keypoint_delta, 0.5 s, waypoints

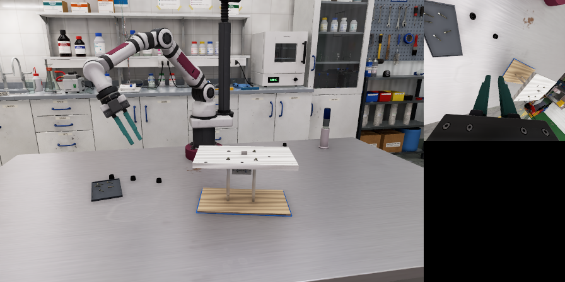R -247 259 908, 47 88 -9, 85 -42 32, 17. Camera 449, 0 28 96, 100 1 0

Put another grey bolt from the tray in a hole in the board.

R428571509444510488430535519
